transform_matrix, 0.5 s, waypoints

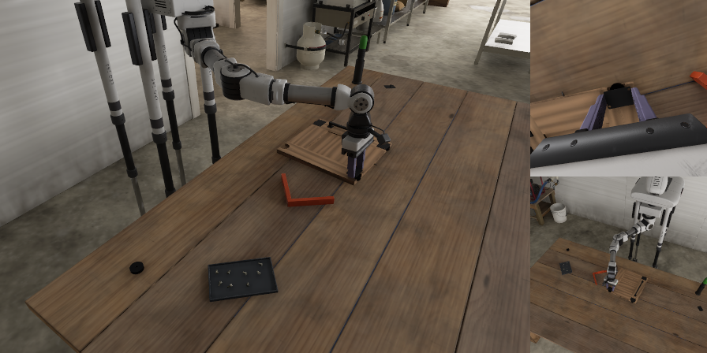R 924 -93 37, 10 -1 -100, -8 -100 0, 45. Base. Camera 1184 -980 672, -44 67 -60, 83 56 0
matrix: 0.992 -0.075 0.097 0.924 -0.075 -0.997 -0.010 -0.093 0.097 0.003 -0.995 0.037; gripper: 0.045
base: 0.000 0.000 0.000

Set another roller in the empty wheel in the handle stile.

matrix: 0.992 -0.075 0.098 0.923 -0.075 -0.997 -0.009 -0.093 0.098 0.001 -0.995 0.036; gripper: 0.039
